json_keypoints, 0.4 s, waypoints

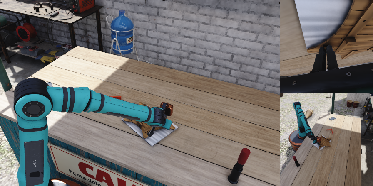R 639 -433 798, 62 -6 -78, 8 100 -1, 6. Base. Camera -267 -667 1732, 73 32 -61, 41 -91 2
{"arm": {"points": [564.4, -425.9, 892.3, 637.5, -445.6, 798.3, 639.6, -419.6, 798.1]}, "base": [0.0, 0.0, 0.000]}

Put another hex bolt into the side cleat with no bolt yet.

{"arm": {"points": [564.5, -425.9, 889.1, 637.7, -442.5, 795.0, 639.3, -422.5, 794.9]}}
